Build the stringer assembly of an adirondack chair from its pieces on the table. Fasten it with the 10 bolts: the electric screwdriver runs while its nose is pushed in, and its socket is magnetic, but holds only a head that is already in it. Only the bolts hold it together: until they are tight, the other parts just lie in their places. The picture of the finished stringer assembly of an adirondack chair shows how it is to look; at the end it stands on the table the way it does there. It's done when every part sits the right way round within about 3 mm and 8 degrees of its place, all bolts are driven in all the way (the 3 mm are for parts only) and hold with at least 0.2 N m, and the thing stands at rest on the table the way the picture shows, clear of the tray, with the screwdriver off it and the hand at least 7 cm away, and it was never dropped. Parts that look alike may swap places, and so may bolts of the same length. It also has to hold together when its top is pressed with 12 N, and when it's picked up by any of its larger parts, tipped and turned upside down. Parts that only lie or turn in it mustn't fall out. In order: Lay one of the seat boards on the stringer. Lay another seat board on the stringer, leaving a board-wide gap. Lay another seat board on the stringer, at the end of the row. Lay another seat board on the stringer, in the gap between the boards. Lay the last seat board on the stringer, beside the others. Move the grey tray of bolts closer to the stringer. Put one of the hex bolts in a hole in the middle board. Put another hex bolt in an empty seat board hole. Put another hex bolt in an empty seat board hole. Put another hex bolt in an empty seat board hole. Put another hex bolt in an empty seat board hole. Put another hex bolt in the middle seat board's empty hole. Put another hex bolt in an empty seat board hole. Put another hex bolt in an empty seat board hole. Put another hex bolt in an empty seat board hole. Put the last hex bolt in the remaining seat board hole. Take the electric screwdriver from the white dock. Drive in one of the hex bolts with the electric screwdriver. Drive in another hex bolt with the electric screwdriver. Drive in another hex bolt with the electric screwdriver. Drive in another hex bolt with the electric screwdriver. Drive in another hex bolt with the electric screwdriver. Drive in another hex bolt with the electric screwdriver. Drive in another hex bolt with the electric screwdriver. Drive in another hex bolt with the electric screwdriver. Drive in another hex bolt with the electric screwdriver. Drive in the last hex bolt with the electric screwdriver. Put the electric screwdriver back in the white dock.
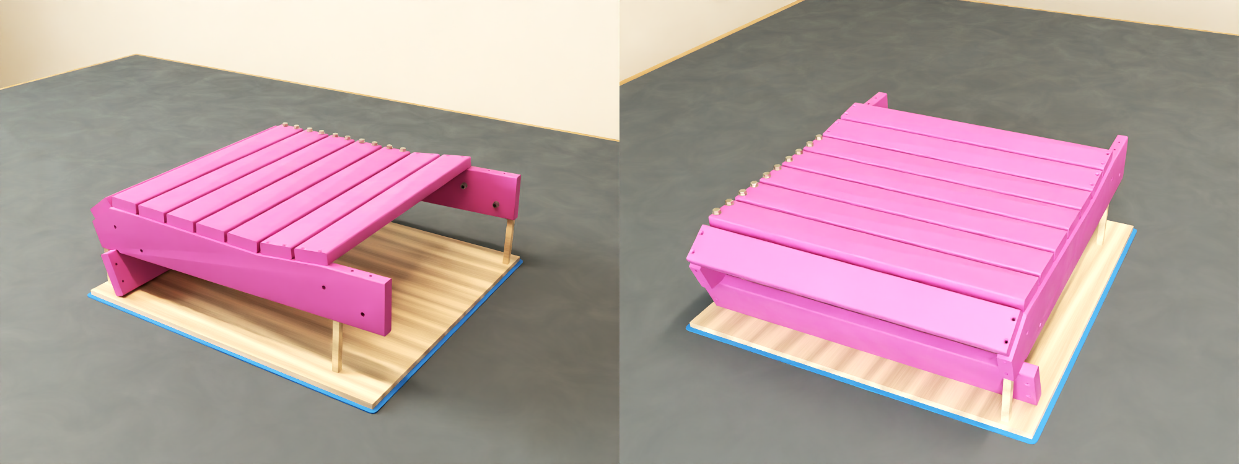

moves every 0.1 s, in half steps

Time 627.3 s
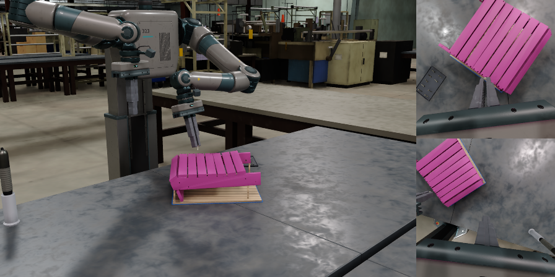C514 R436572617500600500439500421000e353486623 L488616671521596483430503429006e542556733

L497508501499502497500
hold
hold
hold
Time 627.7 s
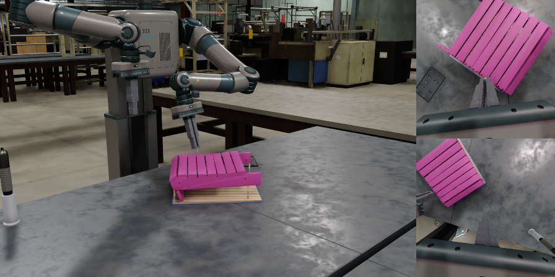C514 R436572617500600500439500421000e353486623 L488617671522596483429504429006e541557732

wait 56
L501500503
L504504500
L505508498
L505510498
L503510499
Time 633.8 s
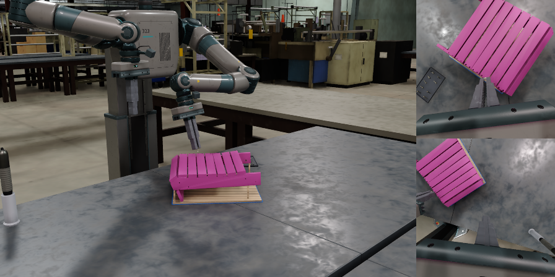C514 R436572617500600500439501421000e353486623 L488618670522596483429504429006e541557733

L502508501
L502508501
L501506503
L501506503
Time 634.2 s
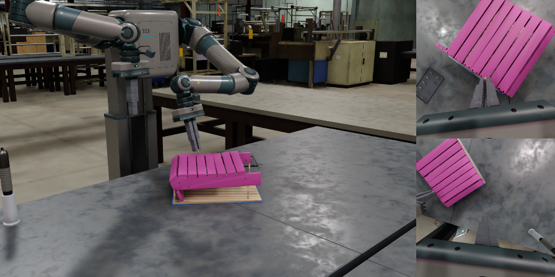C514 R436572617500600500439501421000e353486623 L488619670522596483429504429006e541558733

L501504503
L498506504
L498506504
L498506504
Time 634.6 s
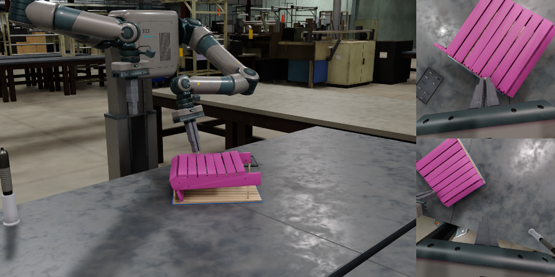C514 R436572617500600500439500421000e353486623 L488621670522596483429504429006e541558733

L499504502
hold
hold
hold
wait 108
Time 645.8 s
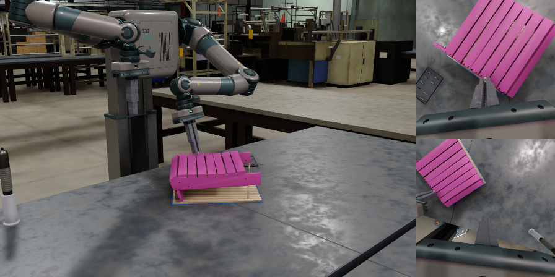C514 R436572617500600500439500421000e353486623 L488621670522596483429504429006e541559733

L499500502500500500515
L499500502500500500506
hold
hold
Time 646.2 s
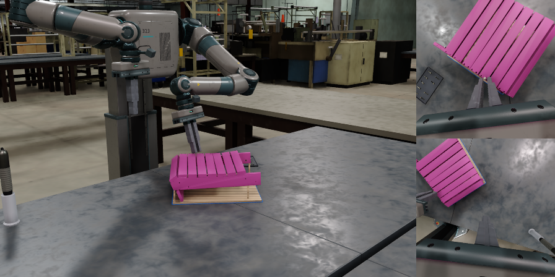C514 R437572617500600500439500421000e353486623 L488621670522596484429504429011e540559733

hold
hold
L501494503
L501482503e505488494
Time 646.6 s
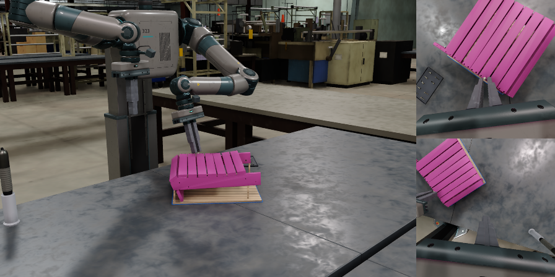C514 R436572617500600500439500421000e353486623 L488621670522596484429504429012e540559733

L504468506498498504500
L511456514498494508500
L520450526496490516500
L532454539496486525500
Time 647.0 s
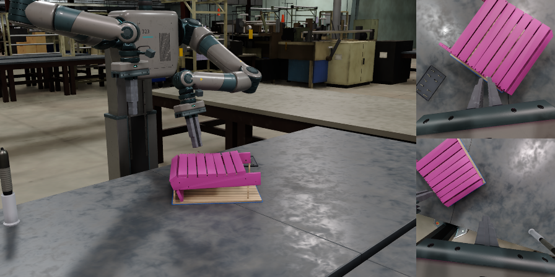C514 R436572617500600500439501421000e353486623 L490615672518597483431500427012e544557734

L541460548496482534500
L546470555498478539500
L550478561499476542503e576512615
L552484565498474544500
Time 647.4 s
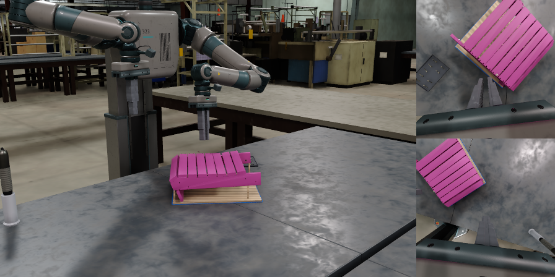C514 R437572617500600500439501421000e353486623 L497611680500598483441486420015e555558748

L552488566500474545500
L550490566502474546500
L548492565504476545500
L549494563506476546500
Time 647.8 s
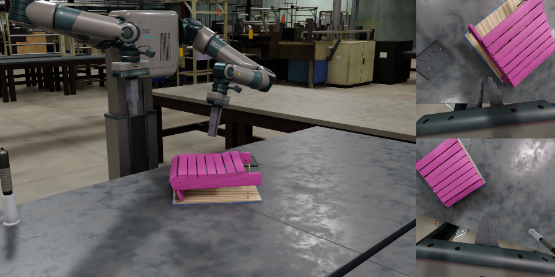C514 R436572617501600500439501421000e353486623 L504609690479596482458475413015e564560769

L550498561507476544500
L552504560509476545500
L552508562511476546500
L553512563513478545500
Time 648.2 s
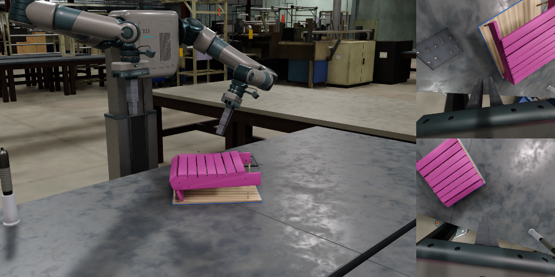C514 R436572617501600500439501421000e353486623 L512610699459590483476471407015e568561787

L552516562513478545500
L552520562516478544500
L549526563516480544500
L551532564518480545500
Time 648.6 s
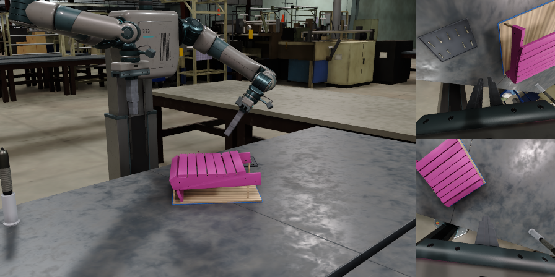C514 R437572617500600500439501421000e353486623 L520613708441579484493475403015e569562802

L549536563519482543500
L547542562520482544500
L547550562521484542500
L545560561523486543500
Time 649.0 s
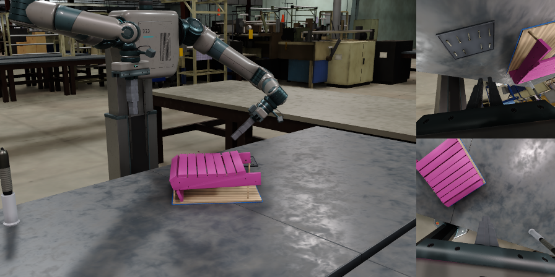C514 R437572617500600500439500421000e353486623 L527620717425565485507485401015e568564811

L543570557521488538500
L536578548520492532500
L528580539515494523500
L520576528510496516500
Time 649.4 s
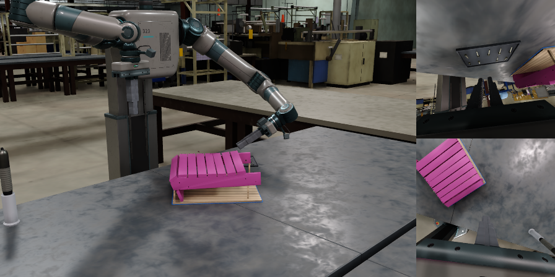C514 R437572617500600500439500421000e353486623 L533632724416552487513497401015e564569810

L512566520506498510500
L507552513
L503536508
hold
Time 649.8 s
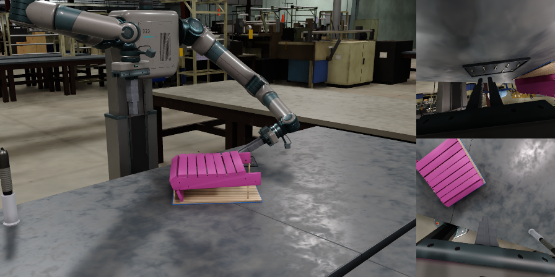C514 R437572617500600500439500421000e353486623 L534640726414549488514499401015e561573807

hold
L499502502501500498500
hold
hold
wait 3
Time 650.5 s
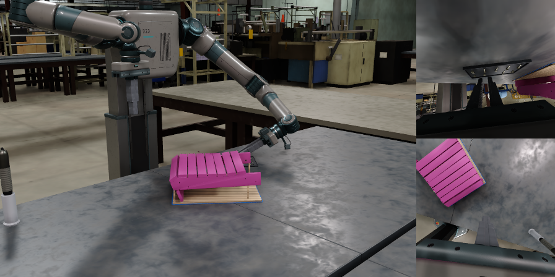C514 R437572617500600500439500421000e353486623 L534641726414550488514500401015e561573807

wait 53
L499500502
L499506502
L497510501
L497512501
L499510502
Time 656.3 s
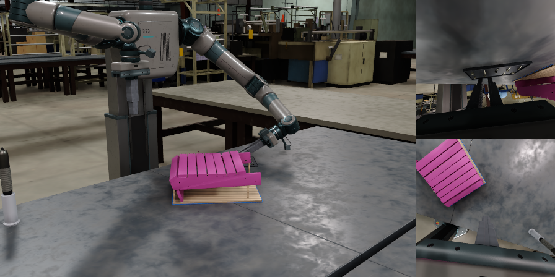C514 R437572617500600500439500421000e353486623 L534642726414550488514500401015e561574806

L499510502
L499508502
hold
hold
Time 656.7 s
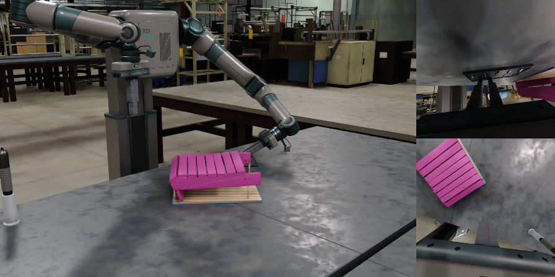C514 R437572617500600500439500421000e353486623 L534644726414550488514500401015e560575805

hold
L499500502500500500485
hold
hold
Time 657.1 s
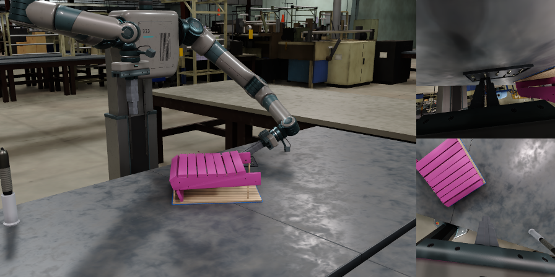C514 R437572617500600500439500421000e353486623 L534644726414550488513500401006e560575805

hold
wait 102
L499492502
L498480504e510488507
L496460503
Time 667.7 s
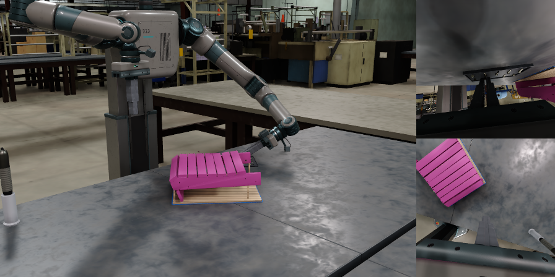C514 R437572617500600500439500421000e353486623 L534643726414550488513500401006e561574806

L494438499499500497500
L488420489500500491500
L478404478499500484500
L463400463499500475500
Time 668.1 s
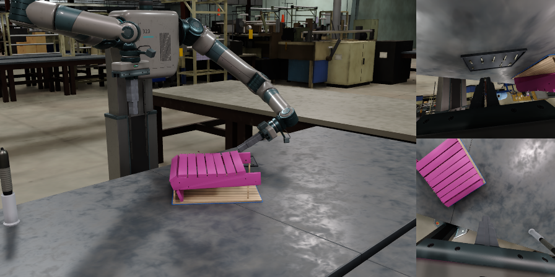C514 R437572618500600500439500421000e353486623 L533633725416554488514499401006e564569810

L448400451501500467500
L439410440502500461500
L432420430500500455500
L432432425501500453500
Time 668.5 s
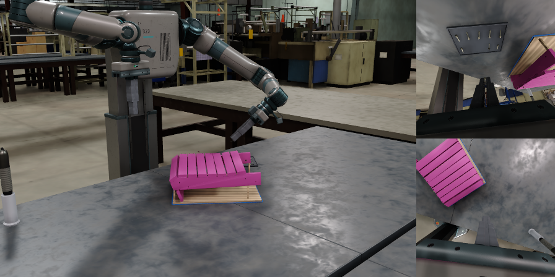C514 R437572618500600500439500421000e353486623 L525619716428569489513498401006e569563808

L432444425499502453500
L432454425500502451500
L432462425500502451500
L433468424501502449500
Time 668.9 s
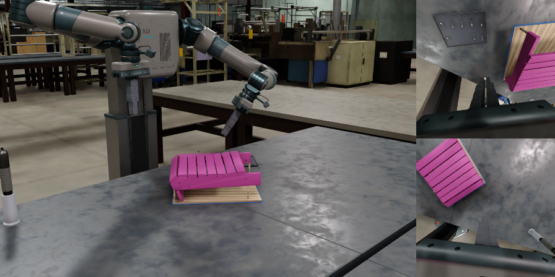C514 R437572617500600500439500421000e353486623 L514611705448585491511496401006e570560793

L435472420501502449500
L435478420503502450500
L436486423503502450500e452474330
L433494424503502450500
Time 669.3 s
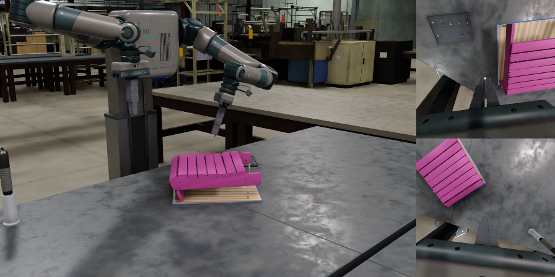C514 R436572617500600500439500421000e353486623 L504608692472596493508495400006e566558769

L431502425502502447500
L428506425502502447500
L429510428504502448500
L433512433504502453500
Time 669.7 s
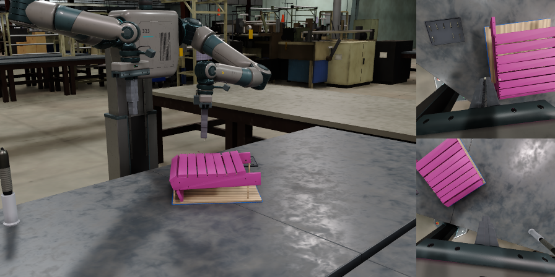C514 R436572617500600500439500421000e353486623 L494609680499600496506496400006e553554743

L439518438504502457500
L450522448501502462500e401484398
L461528458502502470500
L473530469500502478500
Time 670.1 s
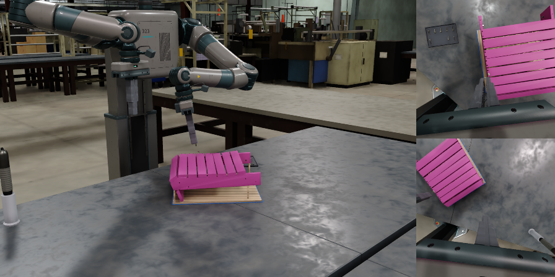C514 R436572617500600500439500421000e353486623 L485613671520598498504497400006e538552726

L483530480501502485500
L491524491
hold
hold
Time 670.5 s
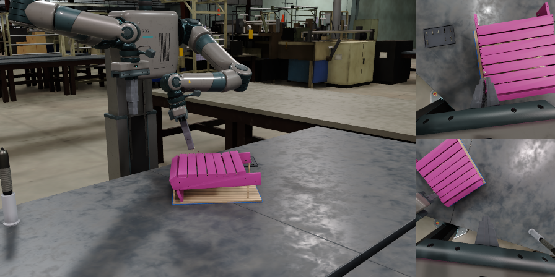C514 R436572617500600500439500421000e353486623 L483617668527596498503498400006e532553722

hold
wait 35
L501500503
L501502503
L502504505
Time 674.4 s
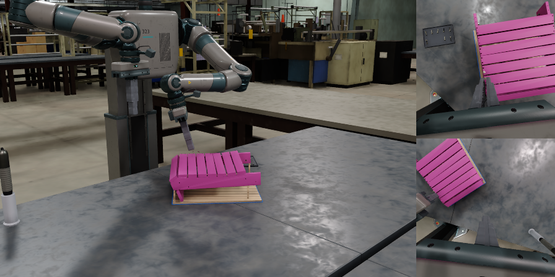C514 R436572617500600500439501421000e353486623 L483618668527596498503497400006e532553722

L502506505
L502506505
L501506503
L501504503
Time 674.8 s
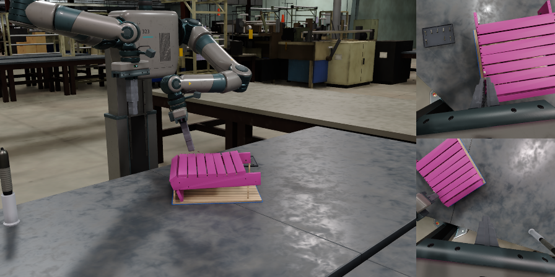C514 R436572617500600500439501421000e353486623 L483619669527596498503497400006e532554723

L501506503
L500506504
L498506504
L498506504
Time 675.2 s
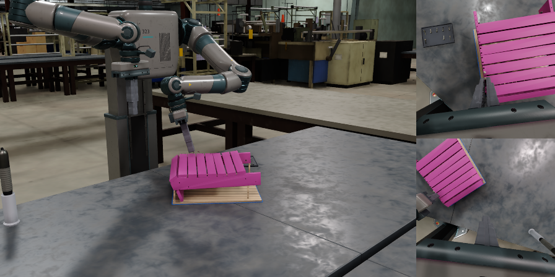C514 R436572617500600500439501421000e353486623 L483620669527596498503498400006e532554723

L499506502
hold
L500502500
hold
